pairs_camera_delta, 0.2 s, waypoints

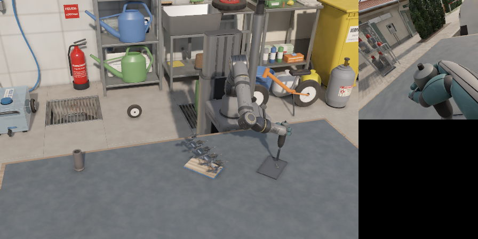R 490 40 1693, 64 -3 77, 68 47 -56, 0, tips 13 31 103, 17 45 104, 4 42 104. Base. Camera 1843, 1 -86 -52

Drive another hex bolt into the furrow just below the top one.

position x=+4 y=+11 z=-7 rotation rx=+0.2 ry=+0.4 rz=+0.5 thumb thumb_x=+1 thumb_y=+2 thumb_z=+0 index index_x=+0 index_y=-3 index_z=-1 middle middle_x=+0 middle_y=-1 middle_z=-1 | base forward=+0 left=+1 turn_left=+0.0
